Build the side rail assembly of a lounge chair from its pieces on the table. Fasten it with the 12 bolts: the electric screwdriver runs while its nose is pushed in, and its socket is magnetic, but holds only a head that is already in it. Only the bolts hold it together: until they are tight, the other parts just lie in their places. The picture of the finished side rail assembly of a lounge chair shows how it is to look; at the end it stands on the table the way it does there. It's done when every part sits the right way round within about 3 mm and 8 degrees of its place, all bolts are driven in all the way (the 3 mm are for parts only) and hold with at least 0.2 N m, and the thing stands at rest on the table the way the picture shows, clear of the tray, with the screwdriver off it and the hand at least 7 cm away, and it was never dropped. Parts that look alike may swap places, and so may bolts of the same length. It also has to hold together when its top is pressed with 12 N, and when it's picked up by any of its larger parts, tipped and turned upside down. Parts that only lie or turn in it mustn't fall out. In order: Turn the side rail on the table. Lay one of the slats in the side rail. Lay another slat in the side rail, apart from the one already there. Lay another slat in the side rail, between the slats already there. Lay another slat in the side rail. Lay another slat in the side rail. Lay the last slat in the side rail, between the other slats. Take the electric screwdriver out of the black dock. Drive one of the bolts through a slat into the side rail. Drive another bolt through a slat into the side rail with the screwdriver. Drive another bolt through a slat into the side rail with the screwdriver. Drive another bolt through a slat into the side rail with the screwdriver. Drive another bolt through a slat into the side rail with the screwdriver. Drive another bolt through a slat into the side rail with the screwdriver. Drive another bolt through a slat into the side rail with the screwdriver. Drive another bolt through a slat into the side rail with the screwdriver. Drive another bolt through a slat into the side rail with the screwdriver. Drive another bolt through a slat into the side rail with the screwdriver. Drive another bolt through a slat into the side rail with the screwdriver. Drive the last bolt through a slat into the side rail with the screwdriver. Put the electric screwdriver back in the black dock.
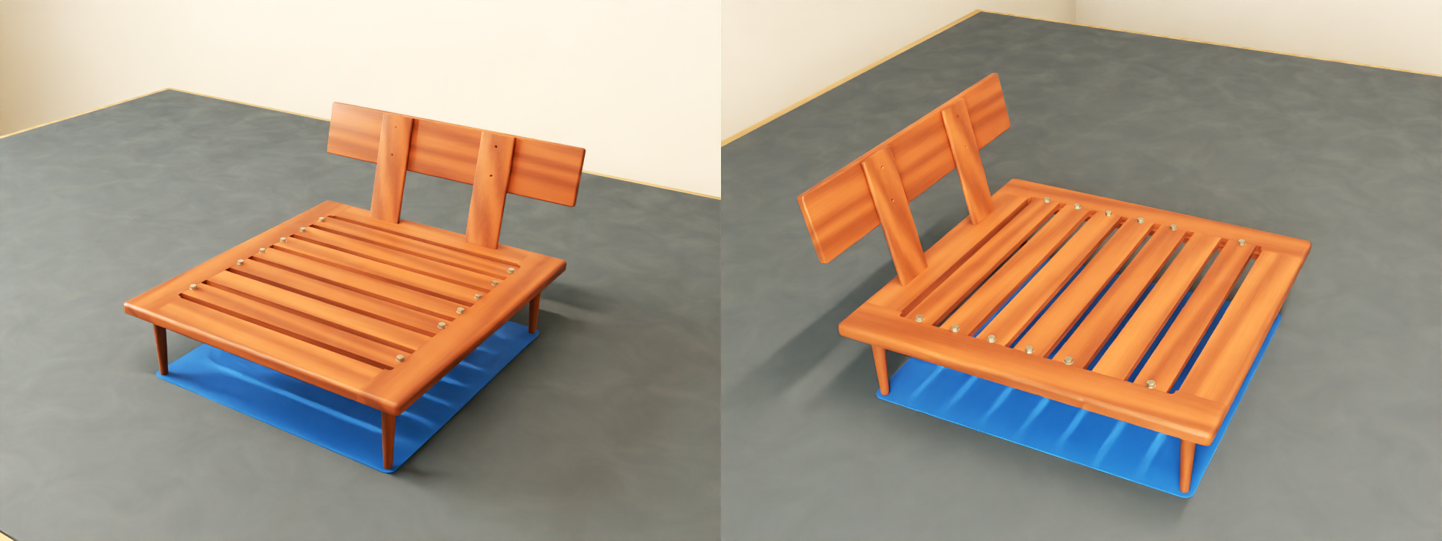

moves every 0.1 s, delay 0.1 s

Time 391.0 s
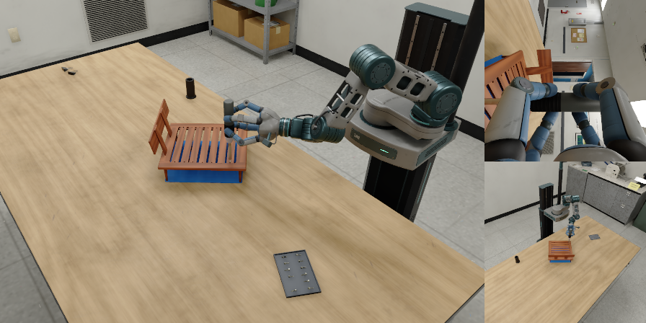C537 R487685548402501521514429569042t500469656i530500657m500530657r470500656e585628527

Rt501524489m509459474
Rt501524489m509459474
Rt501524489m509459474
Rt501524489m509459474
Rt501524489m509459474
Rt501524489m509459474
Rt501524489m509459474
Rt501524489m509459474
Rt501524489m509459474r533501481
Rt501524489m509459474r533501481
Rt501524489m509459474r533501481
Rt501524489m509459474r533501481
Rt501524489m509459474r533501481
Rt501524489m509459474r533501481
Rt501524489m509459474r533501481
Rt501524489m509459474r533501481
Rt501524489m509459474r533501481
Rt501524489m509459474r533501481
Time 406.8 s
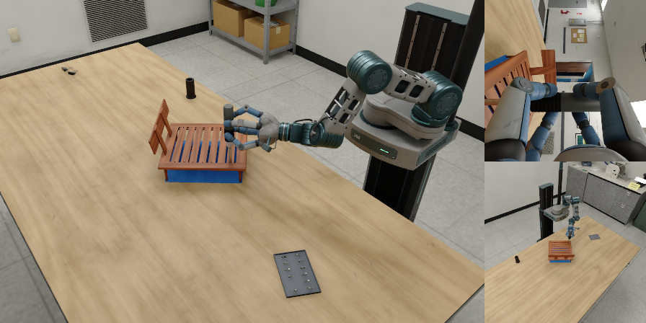C537 R487690548402501521514429569042t500469656i530500657m500530657r470500656e583633526

Rt501523490i458501473m511459474r531501483
Rt501523490i458501473m511459474r531501483
Rt501523490i458501473m511459474r532501483
Rt501523490i458501473m511459474r532501483
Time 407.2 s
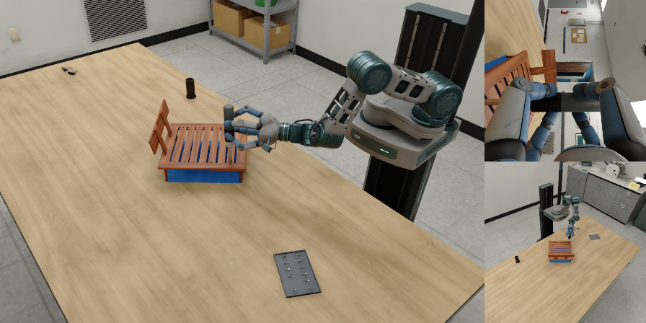C537 R487690548402501521514429569042t500469656i530500657m500530657r470500656e583633526

R499504500t501523490i458501473m511459474r531501483
Rt501523490i458501473m511459474r531501483
Rt501523490i458501473m511459474r531501483
Rt501523490i458501473m511459474r532502483
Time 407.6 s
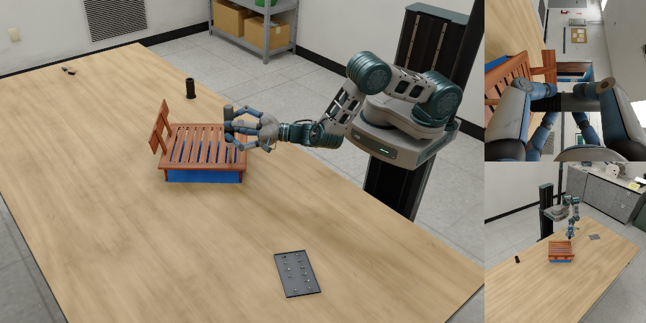C537 R487690548402501521514429569042t500469656i530500657m500530657r470500656e583633526

Rt501522490i458501473m511458473r532502482
Rt501523490i458501473m511459473r532502482
Rt501522490i458501473m511459473r532502482
Rt501522490i458501473m511459473r532502482
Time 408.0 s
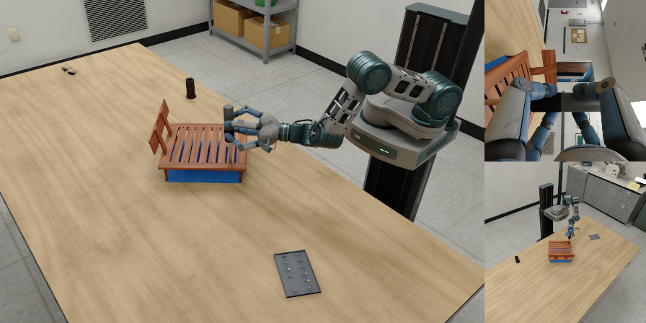C537 R487690548402501521514429569042t500469656i530500656m500530657r470500656e583633526

Rt501522490i458501473m511459473r532502482e495503497
Rt501522490i458501473m511459473r532502482
Rt501522490i458501473m511459473r532502482
Rt501522490i458501473m511459473r532502482
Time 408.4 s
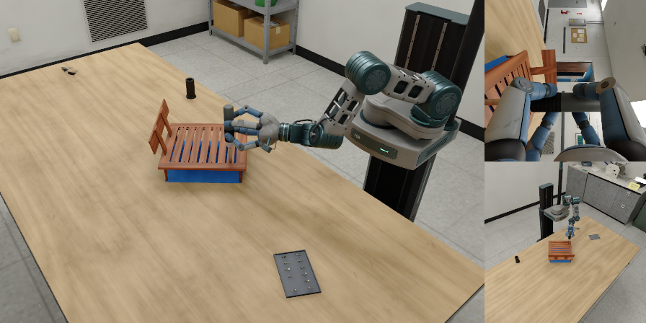C537 R487690548402501521514429569042t500469656i530500656m500530657r470500656e582633526

Rt501522490i458502473m511459473r532502482
Rt501522490i458502473m511459473r532502482
Rt501522490i458502473m511459473r532502482
Rt501522490i458502473m511459473r532502482
Rt501522490i458502473m511459473r532502482
Rt501522490i458502473m511459473r532502482
Rt501522490i458502473m511459473r532502482
R500501500t501522490i458502473m511459473r532502482
R500499500t501522490i458502473m511459473r532502482
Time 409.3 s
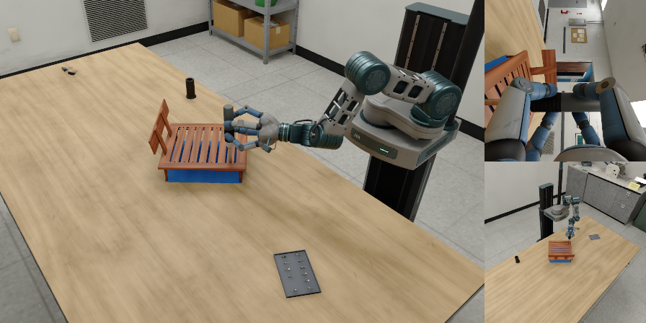C537 R487690548402501521514429569042t500469656i530500656m500530657r470500656e582633526

R500498500t501522490i458502473m511459473r532502482
R500497501t501522490i458502473m511459473r532502482
R499496500t501522490i458502473m511459473r532502482
R499495500t501522491i458502474m511459474r532502482
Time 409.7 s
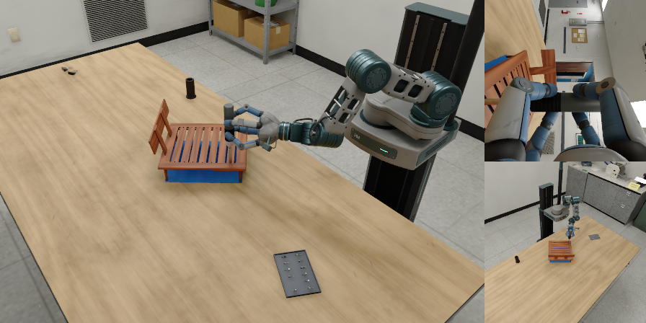C537 R487689548402501522514429569042t500469656i530500656m500530657r470500656e582631526

R500493500t501522491i458502474m511459474r532502482
R500493500t501522490i458502473m511459473r532502482
R500492500t501523490i458502473m511459473r532502482
R500492500t501523490i458502473m511459473r532502482
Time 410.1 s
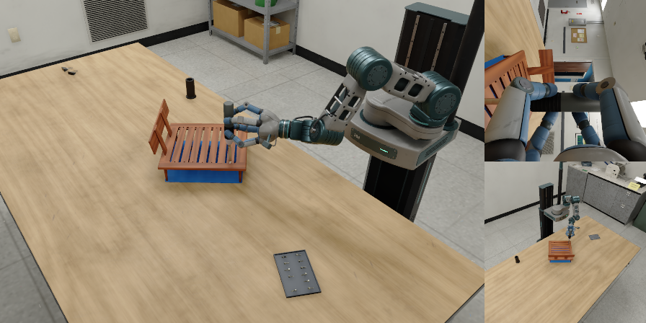C537 R487686548402501521514429569042t500469656i530500656m500530657r470500656e583629526

Rt501523490i458502473m511459474r532502482
Rt501523490i458502473m511459474r532502482
Rt501523490i458502473m511459474r532502482
Rt501523490i458502473m511459473r532502482
Rt501523490i458502473m511459473r532502482
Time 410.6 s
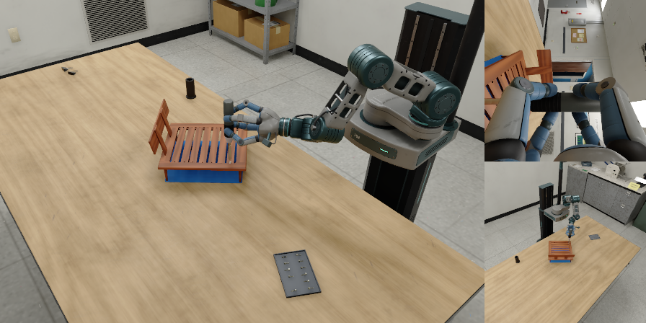C537 R487685548402501521514429569042t500469656i530500656m500530657r470500656e583628526

Rt501523490i458502474m511459474r532502482
Rt501523490i458502474m511459474r532502482
Rt501523490i458502473m511459474r532502482
Rt501523490i458502473m511459474r532502482
Rt501523490i458502474m511459474r532502482
Rt501523490i458502474m511459474r532502482
Rt501523490i458502474m511459474r532502482
Rt501523490i458502474m511459474r532502482
Rt501523490i458502474m511459474r532502482
Rt501523490i458502474m511459474r532502482
Rt501523490i458502474m511459474r532502482
Rt501523490i458502474m511459474r532502482
Rt501523490i458502474m511459474r532502482
Rt501523490i458502474m511459474r532502482
Rt501523490i458502474m511459474r532502482
Rt501523490i458502474m511459474r532502482
Rt501523490i458502474m511459474r532502482
Rt501523490i458502474m511459474r532502482
Rt501523490i458502474m511459474r532502482
Rt501523490i458502474m511459474r532502482
Rt501523490i458502474m511459474r532502482
Rt501523490i458502474m511459474r532502482
Rt501523490i458502474m511459474r532502482
Rt501523490i458502474m511459474r532502482
Rt501523490i458502474m511459474r532502482
Rt501523490i458502474m511459474r532502482
Rt501523490i458502474m511459474r532502482
Rt501523490i458502474m511459474r532502482
Rt501523490i458502474m511459474r532502482
Rt501522490i458502474m511459474r532502482
Rt501522490i458502474m511459474r532502482
Rt501523490i458502474m511459474r532502482
Rt501523490i458502474m511459474r532502482
Rt501523490i458502474m511459474r532502482
Rt501522490i458502474m511459474r532502482
Rt501522490i458502474m511459474r532502482
Rt501522490i458502474m511459474r532502482
Rt501523490i458502474m511459474r532502482
Rt501523490i458502474m511459474r532502482
Rt501522490i458502474m511459474r532502482
Rt501522490i458502474m511459474r532502482
Rt501522490i458502474m511459474r532502482
Rt501522490i458502474m511459474r532502482
Rt501522490i458502474m511459474r532502482
Rt501522490i458502474m511459474r532502482
Rt501522490i458502474m511459474r532502482
Rt501522490i458502474m511459474r532502482
Rt501522490i458502474m511459474r532502482
Rt501522490i458502474m511459474r532502482
Rt501522490i458502474m511459474r532502482
Rt501522490i458502474m511459474r532502482
Rt501522490i458502474m511459474r532502482
Rt501522490i458502474m511459474r532502482
Rt501522490i458502474m511459474r532502482
Rt501522490i458502474m511459474r532502482
Rt501522490i458502474m511459474r532502482
Rt501522490i458502474m511459474r532502482
Rt501522490i458502474m511459474r532502482
Rt501522490i458502474m511459474r532502482
Rt501522490i458502474m511459474r532502482
Rt501522490i458502474m511459474r532502482
Rt501522490i458502474m511459474r532502482
Rt501522490i458502474m511459474r532502482
Rt501522490i458502474m511459474r532502482
Rt501522490i458502474m511459474r532502482
Rt501522490i458502474m511459474r532502482
Rt501522490i458502474m511459474r532502482
Rt501522490i458502474m511459474r532502482
Rt501522490i458502474m511459474r532502482
Rt501522490i458502474m511459474r532502482
Rt501522490i458502474m511459474r532502482
Rt501522490i458502474m511459474r532502482
Rt501522490i458502474m511459473r532502481
Rt501522490i459502474m511459473r532502481
Rt501522490i459502474m511459474r532502482
Rt501522490i458502474m511459474r532502482
Rt501522490i458502474m511459474r532502482
Rt501522490i458502474m511459474r532502482
Rt501522490i458502474m511459474r532502482
Rt501522490i459502474m511459474r532502482
Rt501522490i458502474m511459474r532502482
Rt501522490i458502474m511459474r532502482
Rt501522490i458502474m511459474r532502482
Rt501522490i459502474m511459474r532502482
Rt501522490i459502474m511459474r532502482
Rt501522490i459502474m511459474r532502482
R500495498t501522490i459502474m511459474r532502482
R500489495500500498500t501522490i459502474m511459474r532502482
R501485486500500494500t501522490i459502474m511459474r532502482
R502485474500499489500t501522490i459502474m511459474r532502482
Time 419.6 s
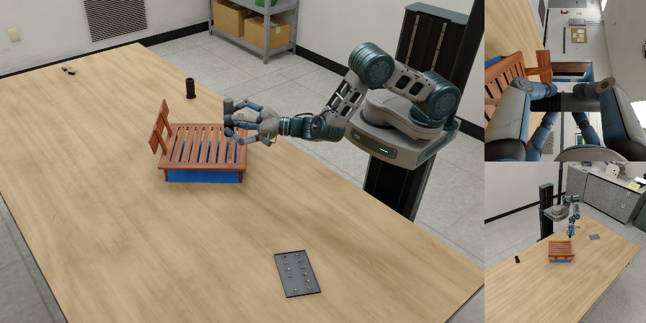C537 R487683546402503522513429569042t500469656i530500657m500530657r470500656e585623526

R504493461500499484500t501522490i459502474m511459474r532502482
R505504455500498481500t501522490i459502474m511459474r532502482
R505516451500498479500t501522490i459502474m511459474r532502482
R504524450499498479500t501522490i459502474m511459474r532502482
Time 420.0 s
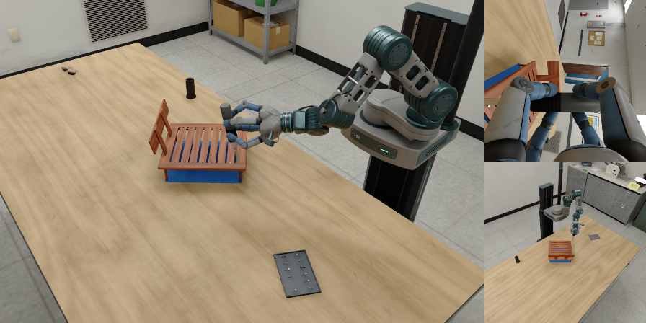C537 R489682533405522520498427569042t500469656i530500657m500530657r470500656e592613522

R504526449499499479500t501522490i459502474m511459474r532502482
R504524450500499479500t501522490i459502474m511459474r532502482
R504523450500498480500t501522490i459502474m511459473r532502481
R502523452499498480500t501522490i459502474m511459473r532502481
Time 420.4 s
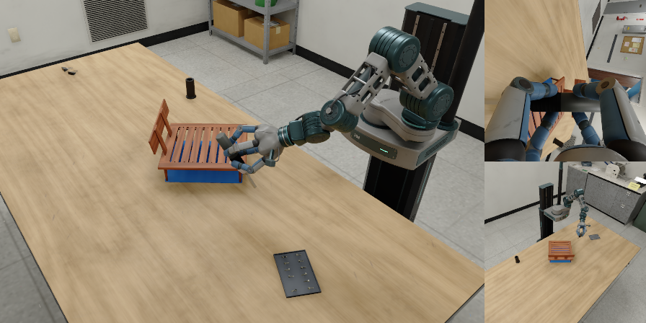C537 R491693511415550519475432569042t500469656i530500657m500530657r470500656e593612514

R502523452499498479500t501522490i459502474m511459474r532502482
R502522452500498479500t501522490i459502474m511459474r532502482
R503522452500498480500t501522490i459502474m511459474r532502482
R503523453499498480500t501522490i459502474m511459473r532502481
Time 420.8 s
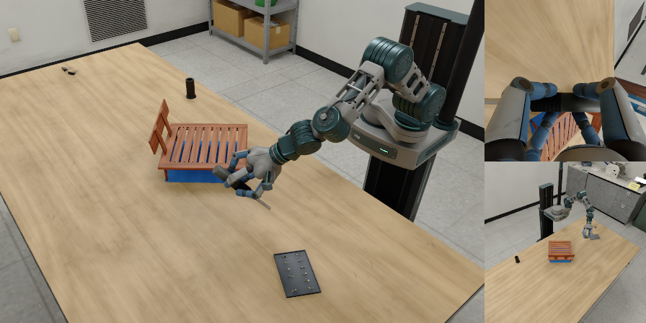C537 R492704491434573517454443568042t500469656i530500656m500530657r470500656e586616506

R503524454499499480500t501522490i459502474m511459473r532502481
R501525453500499480500t501522490i459502474m511459474r532502482
R501525456500499482500t501522490i459502474m511459474r532502482
R501523462499499484500t501522490i459502474m511459474r532502482
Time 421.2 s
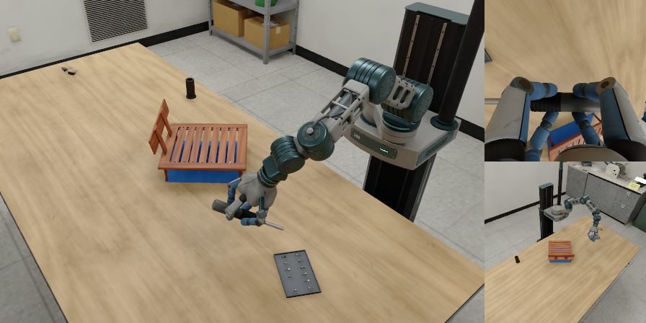C537 R494716468460590516437461567042t500469656i530500656m500530657r470500656e571631494

R503522475499499489500t501522490i459502474m511459473r532502481
R504524487499499494500t501522490i459502474m511459473r532502481
R504522495t501522490i459502474m511459474r532502482
R503516499t501522490i459502474m511459474r532502482
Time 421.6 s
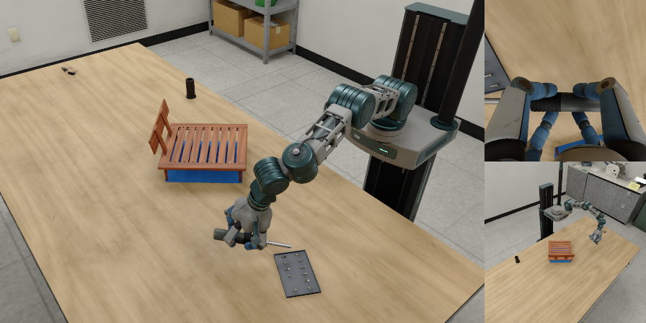C537 R496726459473595515432470567042t500469656i530500656m500530657r470500656e565641491

R502509500t501522490i459502474m511459473r532502481
R501504501t501522490i459502474m511459473r532502481
R500500500t501522490i459502474m511459473r532502481
Rt501522490i459502474m511459474r532502482
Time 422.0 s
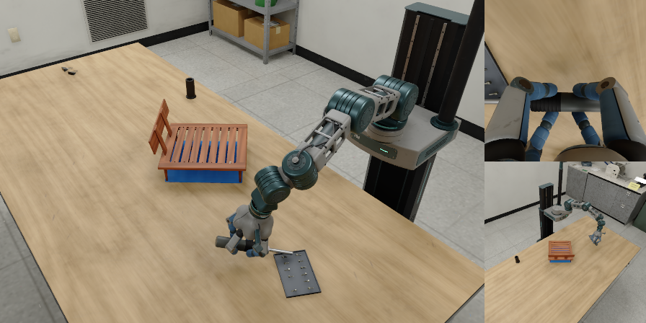C537 R497730459473595515432470567042t500469656i530500656m500530657r470500656e565642491

R500498500500500499500t501522490i459502474m511459474r532502482
Rt501522490i459502474m511459473r532502481
Rt501522490i459502474m511459473r532502481
Rt501522490i459502474m511459473r532502481
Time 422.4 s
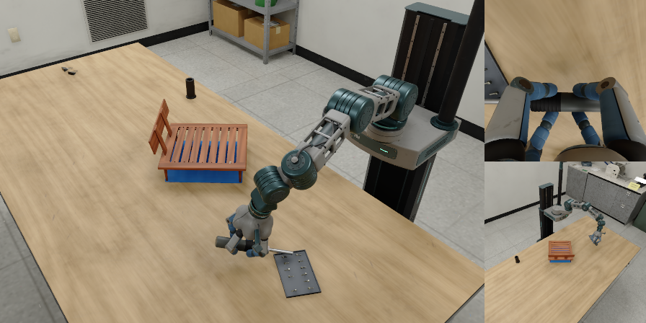C537 R496730459474595515431471567042t500469656i530500657m500530657r470500656e564642491

Rt501522490i459502474m511459474r532502482
Rt501522490i459502474m511459474r532502482
Rt501522490i459502474m511459473r532502481
Rt501522490i459502474m511459473r532502481
Rt501522490i459502474m511459473r532503481
Rt501522490i459502474m511459473r532503481
Rt501522490i459502474m511459474r532503482
Rt501522490i459502474m511459474r532503482
Rt501522490i459502474m511459473r532503481
Rt501522490i459502474m511459473r532503481
Rt501522490i459502474m511459473r532503481
Rt501522490i459502474m511459473r532503481
Rt501522491i459502475m511459474r532503482
Rt501522491i459502475m511459474r532503482
Rt501522490i459502474m511459473r532503481
Rt501522490i459502474m511459474r532503482
R501500501t501522490i459502474m511459474r532503482
R501502501t501522490i459502474m511459474r532503482
R502503501t501522490i459502475m511459474r532503482
R502504501500499500500t501522490i459502475m511459474r532503482
